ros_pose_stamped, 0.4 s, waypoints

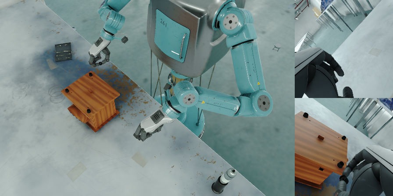R 409 -170 192, 6 9 -99, 97 -22 3, 4, tips 17 33 106, 18 60 107, 6 45 63. L 514 271 237, 16 -3 -99, -97 17 -16, 15, tips 17 -26 106, 18 -68 108, 6 -44 74. Base. Camera 802 579 1042, -40 -44 -80, -74 67 1
right_pose: {position: {x: 0.4087, y: -0.1701, z: 0.1924}, orientation: {x: -0.781, y: -0.623, z: -0.051, w: 0.018}}
right_gripper: {position: 0.0041}
right_thumb: {thumb_x: 0.0170, thumb_y: 0.0334, thumb_z: 0.1061}
right_index: {index_x: 0.0183, index_y: 0.0603, index_z: 0.1075}
right_middle: {middle_x: 0.0065, middle_y: 0.0448, middle_z: 0.0628}
left_pose: {position: {x: 0.5135, y: 0.2712, z: 0.2375}, orientation: {x: -0.643, y: 0.761, z: -0.061, w: 0.052}}
left_gripper: {position: 0.0155}
left_thumb: {thumb_x: 0.0169, thumb_y: -0.0256, thumb_z: 0.1064}
left_index: {index_x: 0.0176, index_y: -0.0683, index_z: 0.1078}
left_middle: {middle_x: 0.0065, middle_y: -0.0437, middle_z: 0.0744}
base: {forward: 0.0000, left: 0.0000, turn_left: 0.000}

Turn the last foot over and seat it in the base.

right_pose: {position: {x: 0.4365, y: -0.0826, z: 0.2014}, orientation: {x: -0.750, y: -0.604, z: -0.222, w: 0.153}}
right_gripper: {position: 0.0001}
right_thumb: {thumb_x: 0.0174, thumb_y: 0.0384, thumb_z: 0.1040}
right_index: {index_x: 0.0191, index_y: 0.0556, index_z: 0.1053}
right_middle: {middle_x: 0.0065, middle_y: 0.0448, middle_z: 0.0627}
left_pose: {position: {x: 0.5134, y: 0.2711, z: 0.2373}, orientation: {x: -0.643, y: 0.761, z: -0.062, w: 0.052}}
left_gripper: {position: 0.0159}
left_thumb: {thumb_x: 0.0170, thumb_y: -0.0257, thumb_z: 0.1064}
left_index: {index_x: 0.0176, index_y: -0.0676, index_z: 0.1078}
